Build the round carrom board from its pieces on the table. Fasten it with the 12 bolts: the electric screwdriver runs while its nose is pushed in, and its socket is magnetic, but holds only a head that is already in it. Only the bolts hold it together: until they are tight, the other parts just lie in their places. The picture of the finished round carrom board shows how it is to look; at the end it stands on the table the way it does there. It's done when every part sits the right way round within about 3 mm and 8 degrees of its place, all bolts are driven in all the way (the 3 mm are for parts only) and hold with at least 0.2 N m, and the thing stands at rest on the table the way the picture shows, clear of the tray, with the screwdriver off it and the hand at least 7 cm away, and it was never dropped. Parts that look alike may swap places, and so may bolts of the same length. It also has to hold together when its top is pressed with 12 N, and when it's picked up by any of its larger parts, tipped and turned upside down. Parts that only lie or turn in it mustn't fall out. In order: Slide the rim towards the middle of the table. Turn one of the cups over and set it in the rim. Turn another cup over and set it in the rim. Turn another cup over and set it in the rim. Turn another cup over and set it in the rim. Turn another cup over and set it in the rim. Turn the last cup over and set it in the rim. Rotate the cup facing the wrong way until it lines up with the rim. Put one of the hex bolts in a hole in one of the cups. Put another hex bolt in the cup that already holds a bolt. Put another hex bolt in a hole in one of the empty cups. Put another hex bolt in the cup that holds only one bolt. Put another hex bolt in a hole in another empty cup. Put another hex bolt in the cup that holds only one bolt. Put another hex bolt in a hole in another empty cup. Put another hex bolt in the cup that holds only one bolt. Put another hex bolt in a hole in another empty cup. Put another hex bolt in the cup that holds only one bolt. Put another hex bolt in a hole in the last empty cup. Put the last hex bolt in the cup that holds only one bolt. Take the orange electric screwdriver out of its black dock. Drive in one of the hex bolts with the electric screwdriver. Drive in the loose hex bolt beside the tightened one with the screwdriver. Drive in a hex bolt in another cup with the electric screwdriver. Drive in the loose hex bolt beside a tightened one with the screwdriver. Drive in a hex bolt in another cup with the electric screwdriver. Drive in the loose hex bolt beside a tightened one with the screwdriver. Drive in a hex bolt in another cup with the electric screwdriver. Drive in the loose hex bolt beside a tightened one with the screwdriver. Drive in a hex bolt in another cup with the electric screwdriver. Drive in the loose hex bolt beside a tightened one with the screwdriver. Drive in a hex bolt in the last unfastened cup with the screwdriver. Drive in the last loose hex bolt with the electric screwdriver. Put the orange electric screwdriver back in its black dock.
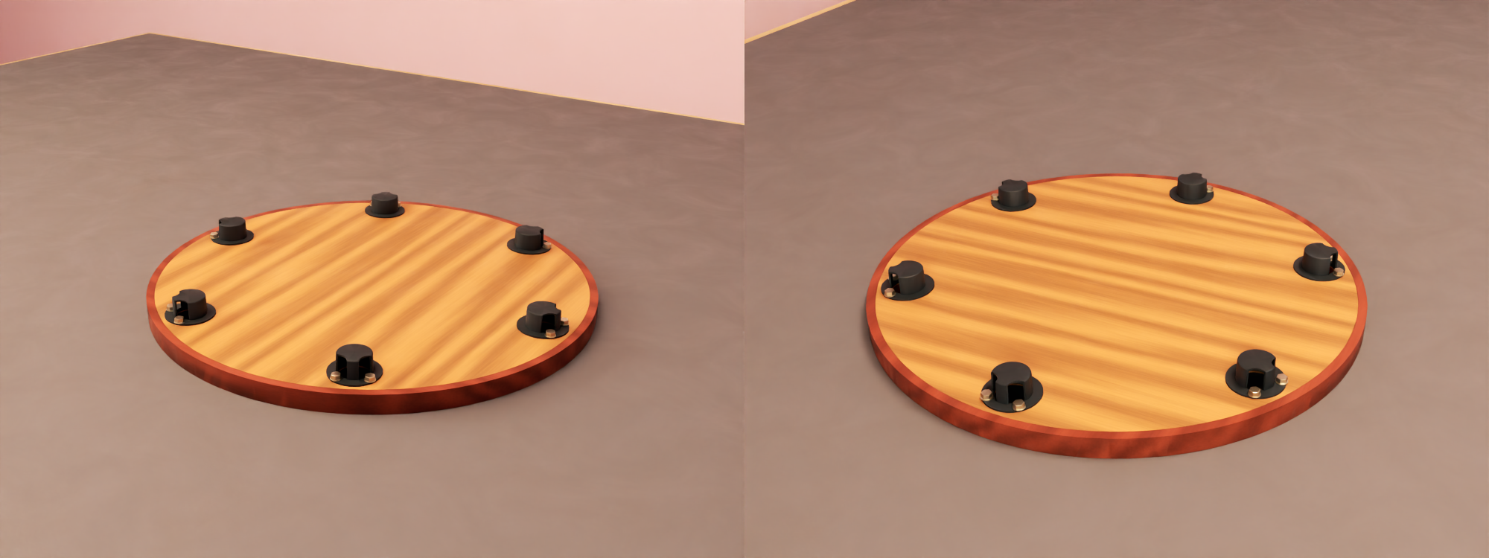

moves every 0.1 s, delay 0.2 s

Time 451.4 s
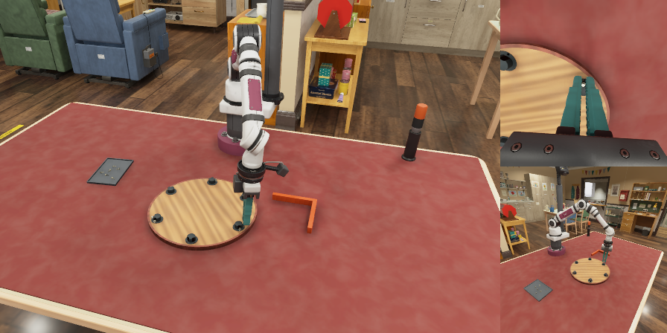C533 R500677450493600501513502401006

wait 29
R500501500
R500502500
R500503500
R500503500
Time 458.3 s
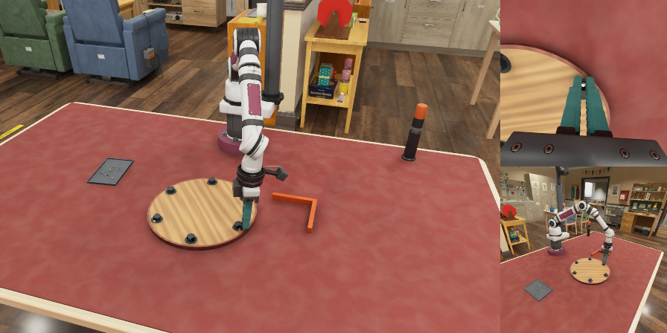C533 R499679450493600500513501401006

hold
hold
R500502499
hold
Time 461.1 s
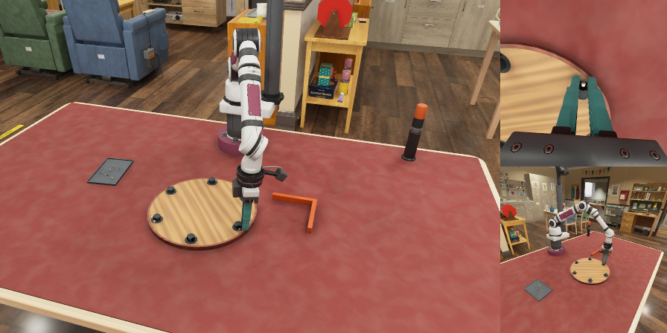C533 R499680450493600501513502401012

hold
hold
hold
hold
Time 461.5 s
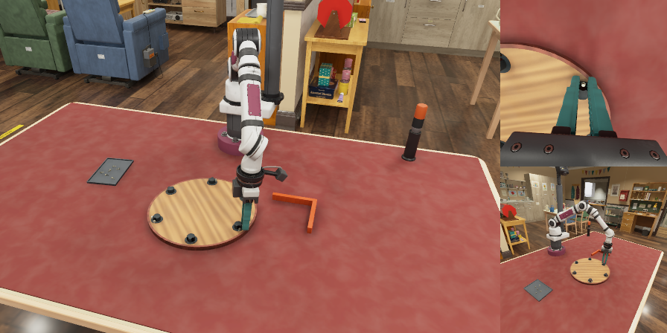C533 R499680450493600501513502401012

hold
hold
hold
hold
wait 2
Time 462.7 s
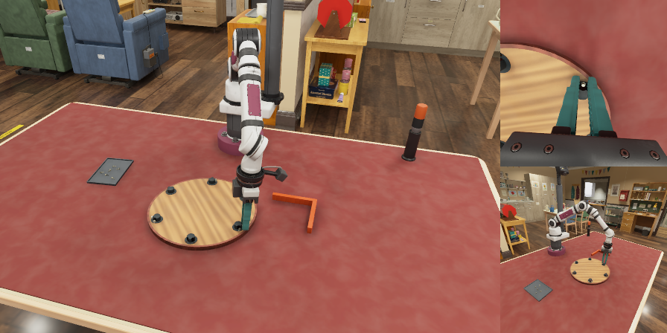C533 R499680450493600501513502401012

hold
hold
hold
hold
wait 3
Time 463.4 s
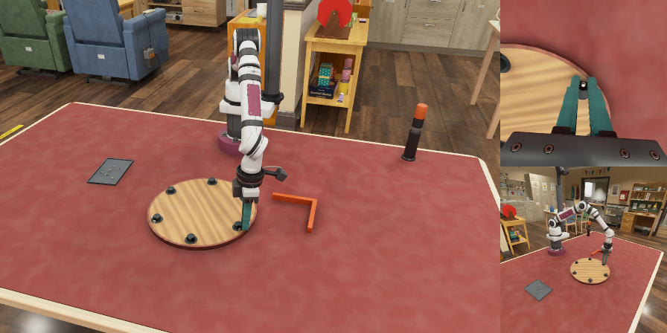C533 R499680450493600501513502401012

hold
hold
hold
hold
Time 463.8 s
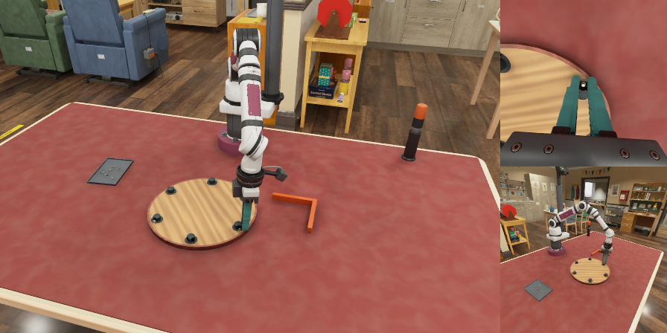C533 R499680450493600501513502401012

hold
hold
hold
hold
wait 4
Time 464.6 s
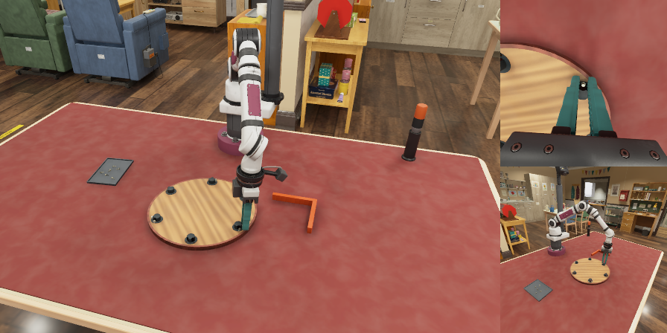C533 R499680450493600501513502401012

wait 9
R501498500
R502495500
R501486501
R500476501
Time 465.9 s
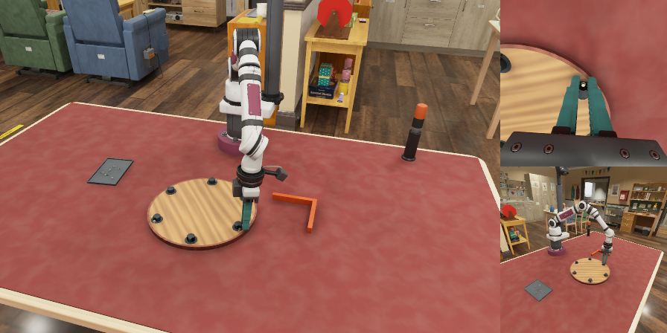C533 R499679450493600501513502401012

R494471504498503498500
R487472508496506497500
R480479512494510496500
R474488515492513494500
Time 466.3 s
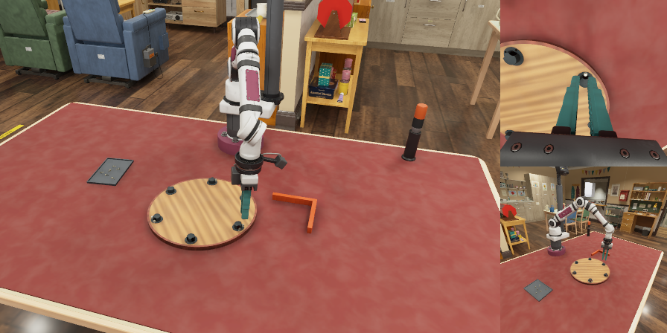C533 R497668452495600498509498400012

R469496518491515493500
R466499519490515493500
R466500519490515494500
R467500518491516493500
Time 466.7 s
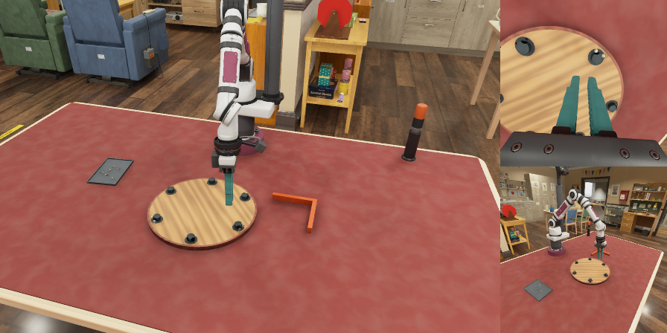C533 R487665458502599486491487401012

R468499518491516493500
R468499518490515493500
R468499519490515494500
R467500519491516494500
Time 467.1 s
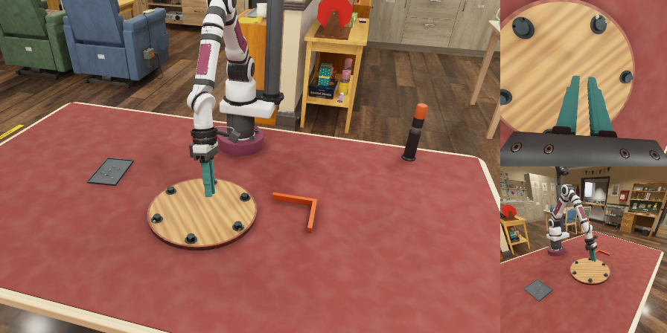C533 R472665467508595468465473410012

R467500519491516494500
R467500519490516493500
R467500518490515493500
R466501517490515494500
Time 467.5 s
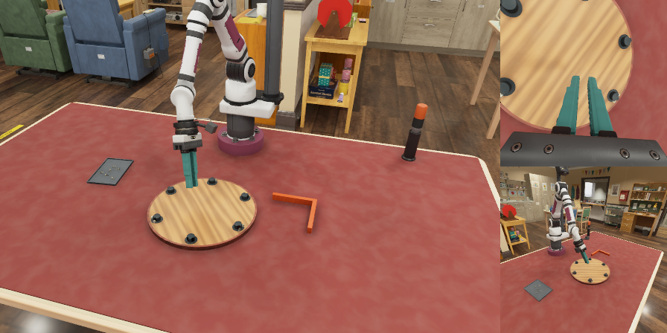C533 R458664475508588454443466425012

R466501517490516494500
R467500518490516494500
R467499519490516493500
R467499519490516493500
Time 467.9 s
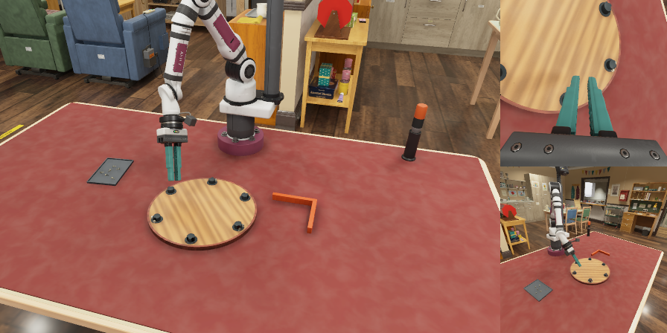C533 R445665483504580440425462445012

R467499519490516493500
R467498518490515494500
R467498518490515494500
R467499519490516493500
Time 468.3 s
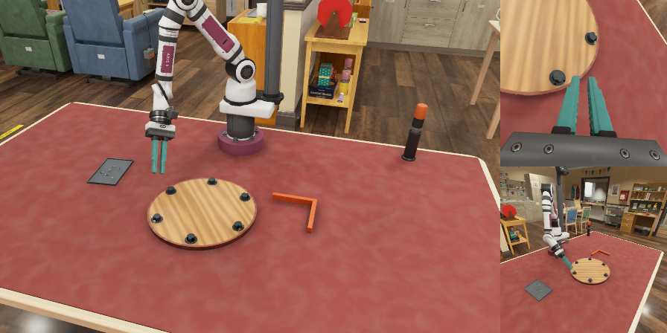C533 R433664491498571430413464466012

R467499520490516493500
R467499519490516493500
R467499519489516493500
R467499520489516493500
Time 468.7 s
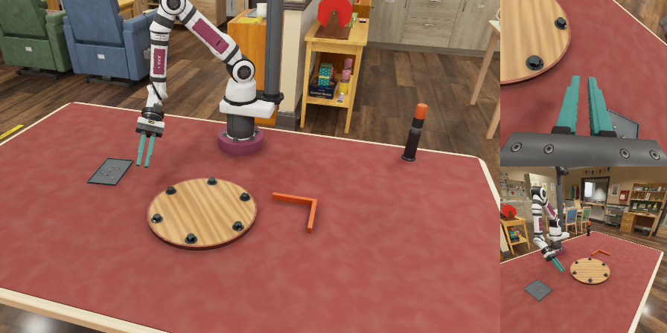C533 R418664501486559421405470495012

R467500520490515493500
R467501520490515493500
R467503520490516493500
R466507520490516493500
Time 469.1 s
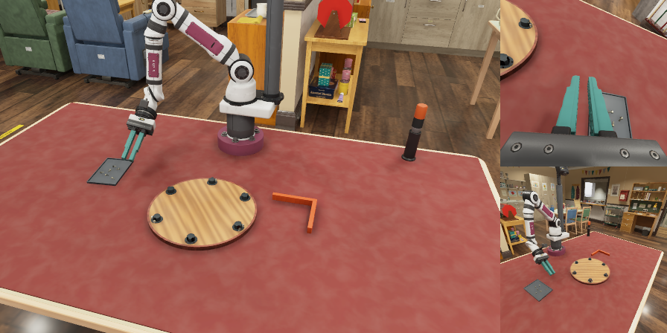C533 R404664510474549417404481519012

R467515519490515493500
R468523518491515494500
R475527514493512495500
R484526509495508496500
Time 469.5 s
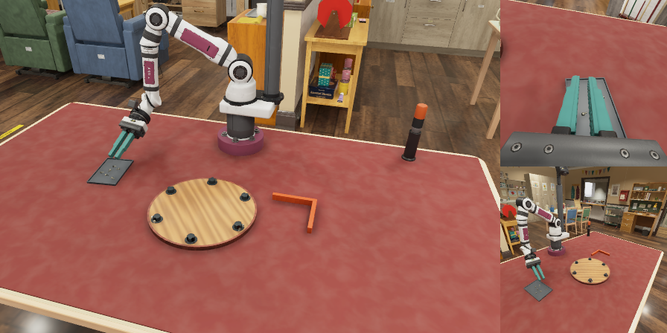C533 R391670518460540418409494542012

R492520504497505498500
R497514501
R500508499
hold
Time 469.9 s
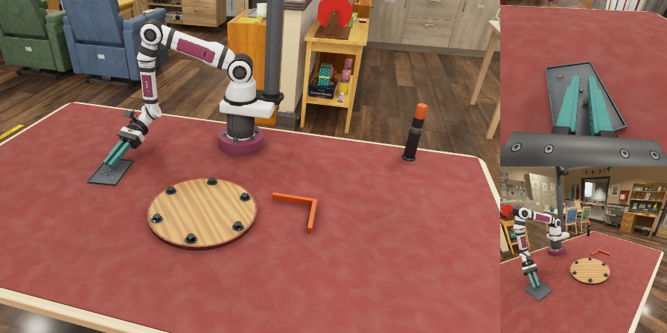C533 R387678521455537419413500549012

hold
hold
hold
hold
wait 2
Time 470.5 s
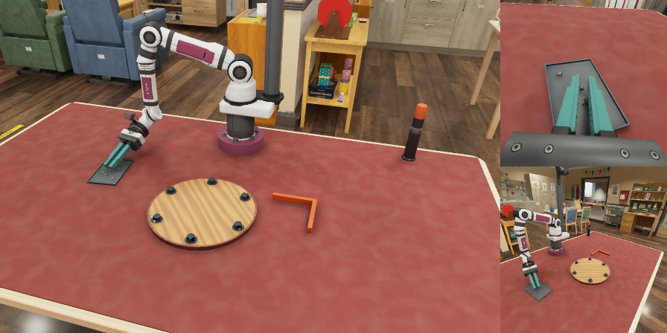C533 R387679520454537419413500549012

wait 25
R500501500500501500500
R500502500500504500500
R500504500500506500500
R501504499500505500500
R501504499
R501503500
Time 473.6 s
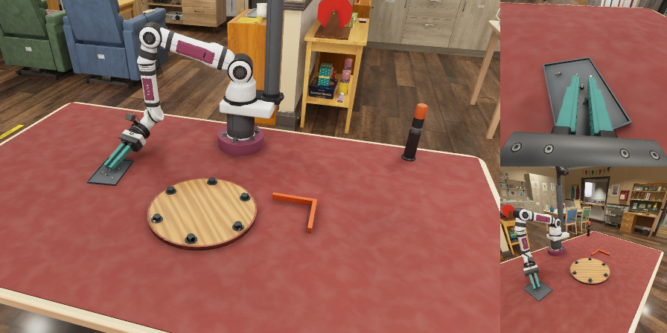C533 R387680521450537422416500554012

R500503500
hold
hold
R500500500500501500488
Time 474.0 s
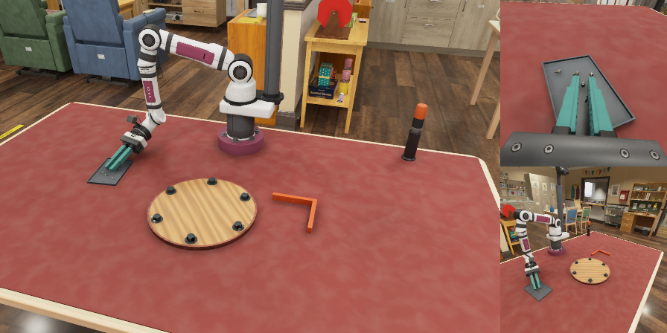C533 R387681520449537422416500555012

hold
hold
hold
hold
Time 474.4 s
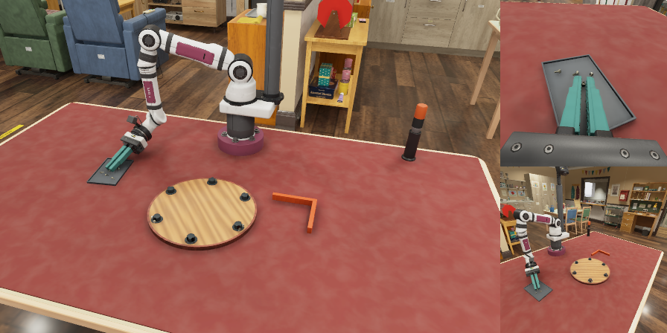C533 R387681520448537423417500555006

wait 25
R500498500
R500495500
R502486499500498499500
R505475498499495498500
R510471497499491496500
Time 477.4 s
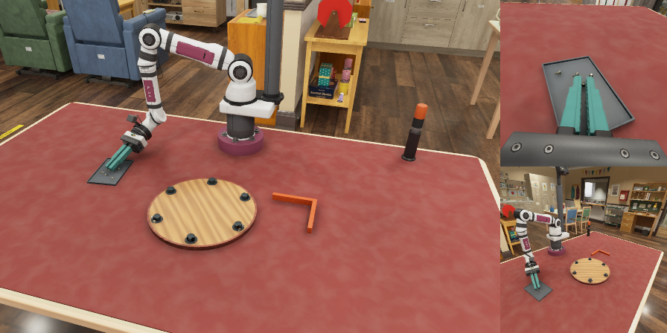C533 R387679520449537422416500555006

R515472496498487494500
R518480495498484492500
R519491494499483491500
R520498493500482491500
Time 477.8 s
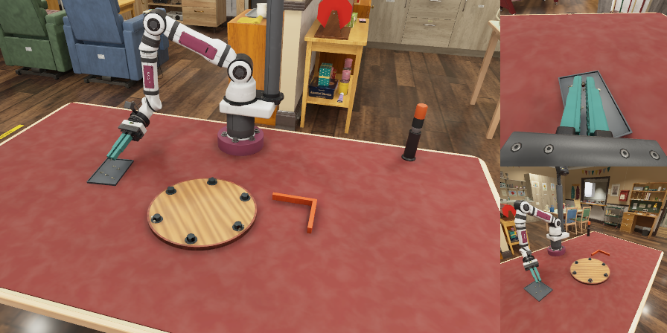C533 R393668519465539415409508541006

R521500494501482491500
R522500494502482491500
R522501492503482491500
R522501491504482491500
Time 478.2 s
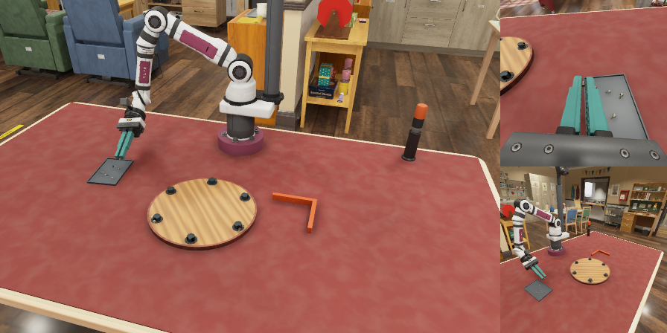C533 R401667516493543410404520517006

R522500492504482491500
R522500492505483492500
R523500491506483493500
R523500491508483494500
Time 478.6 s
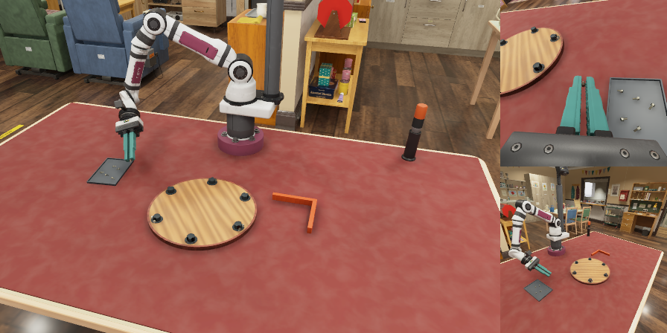C533 R409667513518547413405530497006

R523500491508483495500
R524500491509483496500
R524500491509483496500
R524500491510483497500
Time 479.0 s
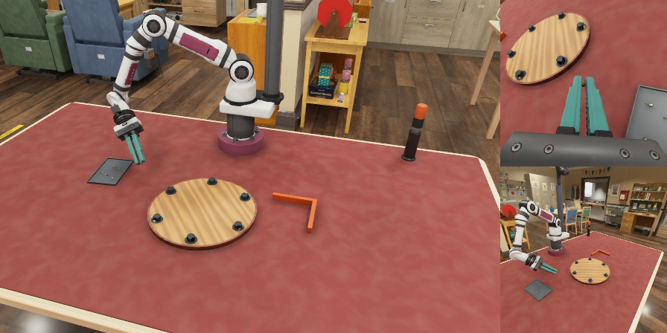C533 R420668508544554429412540476006

R525500491511484498500
R526500491511484500500
R526499490511484501500
R526499490511484502500
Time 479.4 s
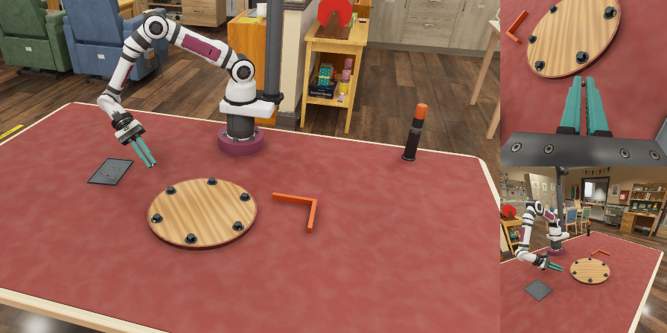C533 R431668504560563450420548463006

R527500490511484503500
R528500490511485504500
R528500490510485505500
R529500490510485507500
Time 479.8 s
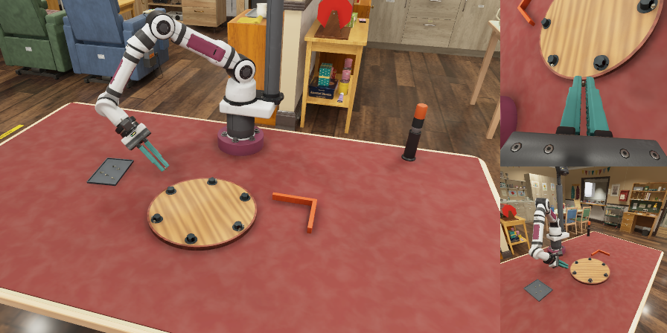C533 R442667500566571476428551454006

R529500491509485509500
R530500491508486510500
R530500491507486510500
R532500491506487511500
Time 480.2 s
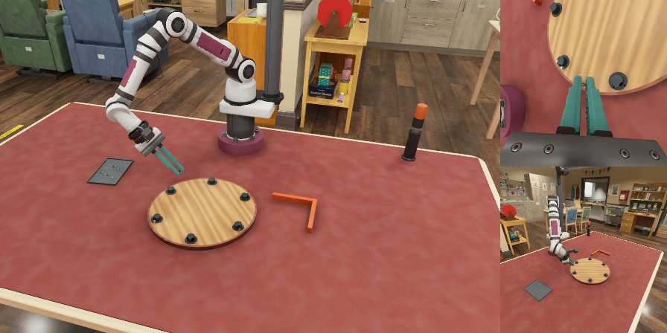C533 R453668496559581500432550446006

R533500490505487512500
R533499489503487513500
R532499490502487514500
R533499490500487514500
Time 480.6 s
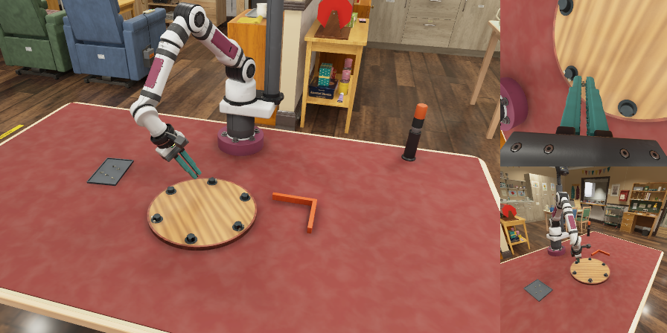C533 R467667492542589517435542437006

R534499490498487514500
R534500490496488513500
R533501490495488513500
R534501490493488513500
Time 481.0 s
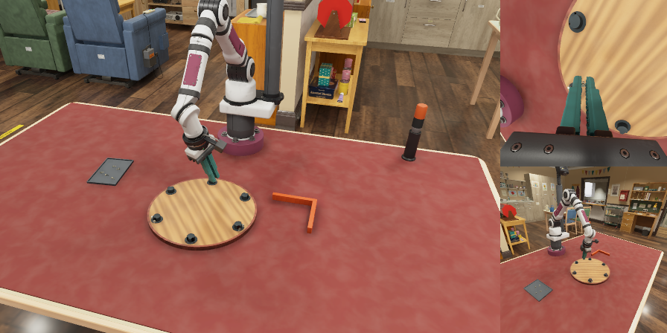C533 R480667487518596522441528424006

R535500490491488512500
R534501491490488510500
R532504492489489508500
R527511493490491506500
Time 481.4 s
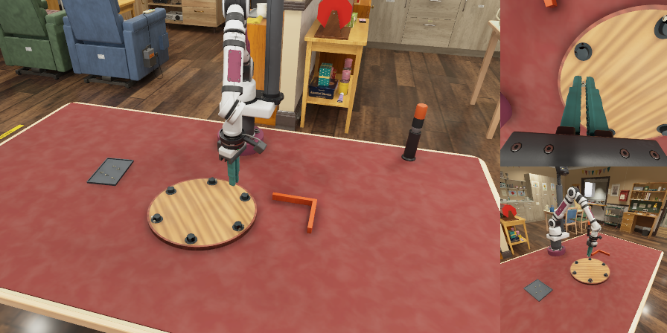C533 R494667482496599512452509413006

R520518495492493504500
R512520497
R506517499498498500500
R502510500
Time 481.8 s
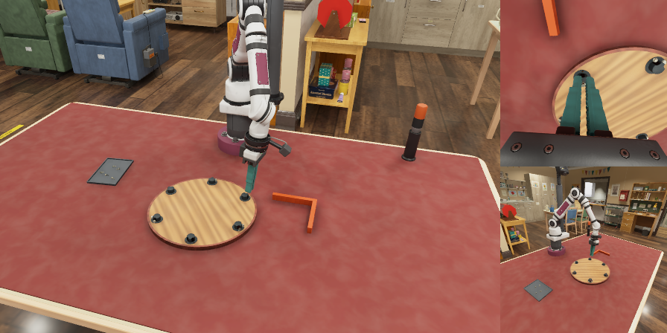C533 R503674480488599501461496408006

R500504500
hold
hold
hold
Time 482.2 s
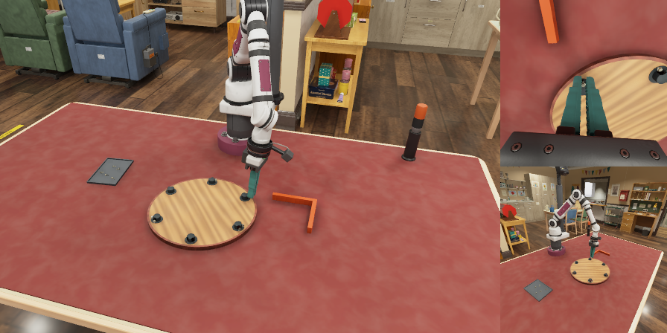C533 R503676480488599500462495408006

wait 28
R500502500
R500504500
R500504500
R500503500
R500502500
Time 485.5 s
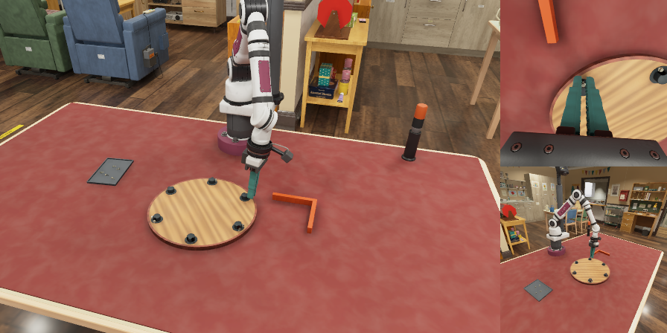C533 R503677480488599500462495408006

R499502500
hold
R500501500
R500501500
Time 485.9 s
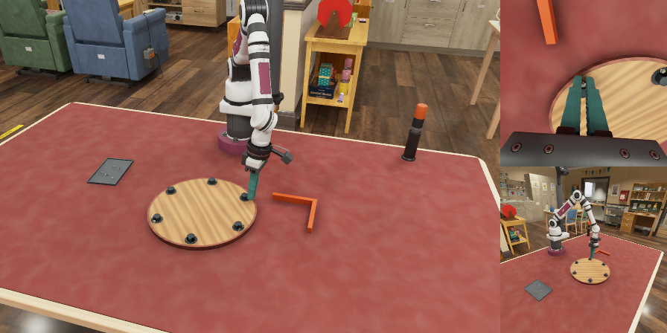C533 R503678480488599500462495408006

hold
R499500500
R499500501
R499500501
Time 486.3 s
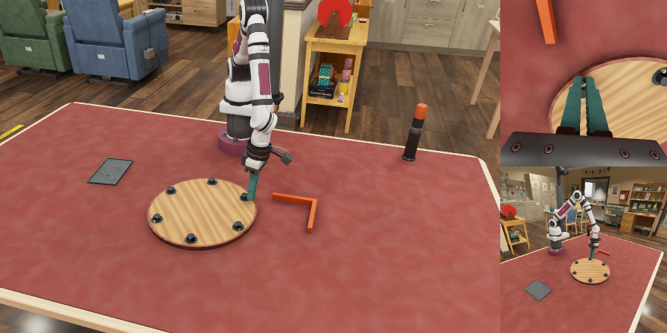C533 R503679480488599500462495408006

hold
hold
R500501500
R500502500
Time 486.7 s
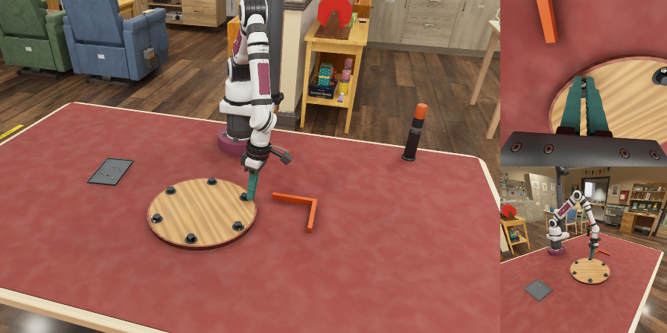C533 R503679480488599500462495408006

hold
hold
hold
hold
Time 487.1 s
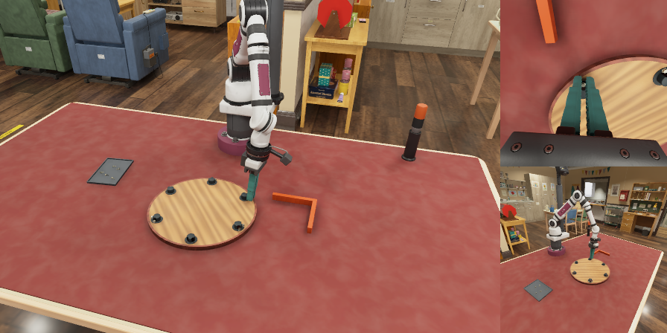C533 R503679480488599500462495408006

hold
hold
hold
hold
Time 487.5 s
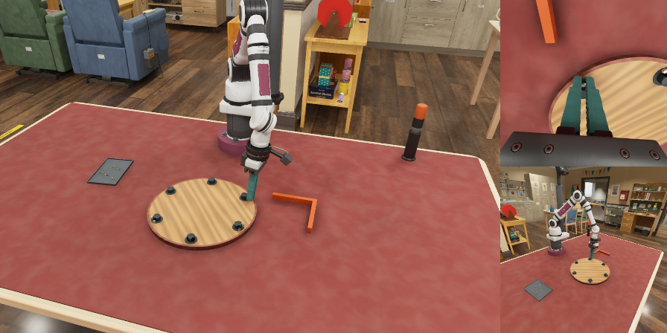C533 R503679480488599500462495408006

hold
hold
hold
hold
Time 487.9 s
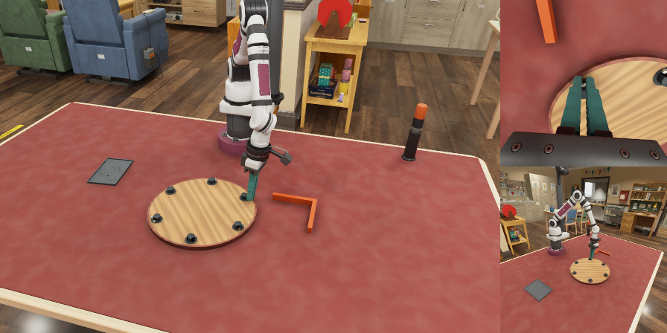C533 R503679480488599500462495408006

hold
hold
R501500499
R501501499
R501502500
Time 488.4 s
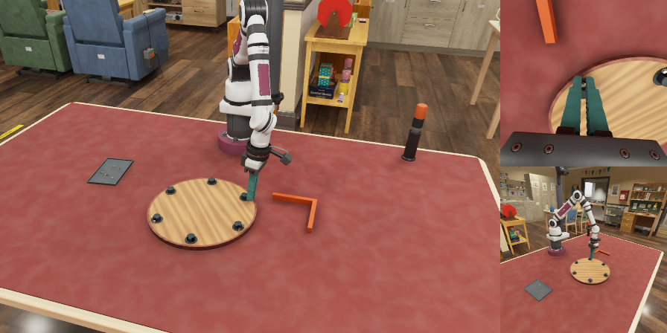C533 R503679480488599500462495408006

hold
R500501501
hold
R499502501
